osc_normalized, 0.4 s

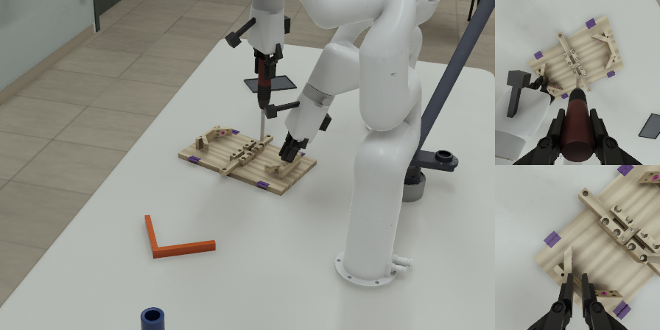R 285 17 74, 34 17 -92, 45 -89 0, 11. L 373 -63 253, -1 1 -100, 69 -72 -1, 34. Camera 65 1464 896, 19 -84 -51, -97 -24 4

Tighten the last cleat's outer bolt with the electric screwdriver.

[0.000, 0.000, 0.000, 0.000, 0.000, 0.000, 0.75, 0.000, 0.000, 0.000, 0.000, 0.000, 0.000, 1.00]
